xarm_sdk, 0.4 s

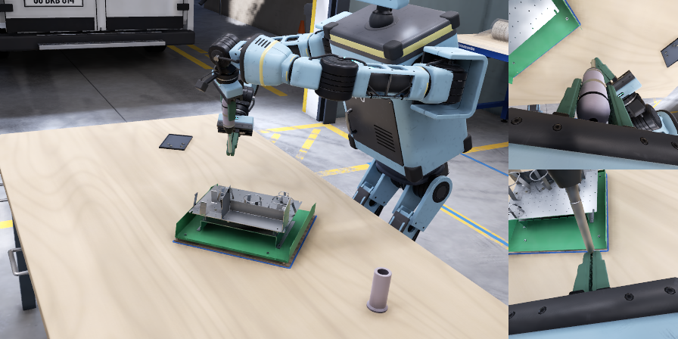R 492 -144 889, 43 62 -66, 83 -56 1, 2. L 533 -85 1038, -23 -30 -93, 1 -95 30, 36. Base. Camera 1226 1378 1546, -44 -81 -39, -89 45 6
right.set_servo_cartesian([491.5, -144.4, 888.8, 179.2, -48.7, 56.2])
right.set_gripper_position(13)
left.set_servo_cartesian([533.1, -85.1, 1038.4, 162.0, 12.7, -3.2])
left.set_gripper_position(277)
base.move(0.0, 0.0, 0.0)

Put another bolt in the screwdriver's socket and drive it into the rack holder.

right.set_servo_cartesian([491.6, -144.0, 889.7, 179.1, -48.9, 56.3])
right.set_gripper_position(0)
left.set_servo_cartesian([531.5, -87.7, 1033.0, 161.8, 12.8, -3.2])
left.set_gripper_position(0)
